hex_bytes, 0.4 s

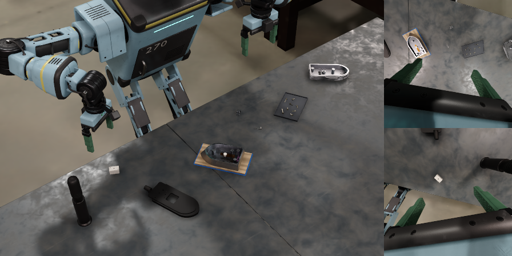R -345 1189 1224, -3 100 -2, -41 -3 -91, 110. L 183 1035 1481, 0 100 0, 82 1 58, 110. Base. Camera 2164, -3 69 72, 100 4 0

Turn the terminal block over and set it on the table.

7B2711BB48428233B3000800800800800800800000800800800
